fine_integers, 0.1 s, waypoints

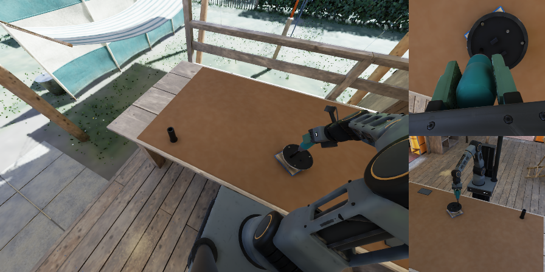R 490 -86 237, 31 16 -94, 43 -90 -1, 37. Base. Head 25 56. Camera 3 197 736, 51 24 -83, 42 -91 0
48987,-8577,23711,-29328,-6666,-5196,3749,0,0,0,4366,9767

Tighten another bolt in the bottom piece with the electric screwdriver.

49021,-8551,23110,-29345,-6587,-5166,2755,12,0,4,4277,9768
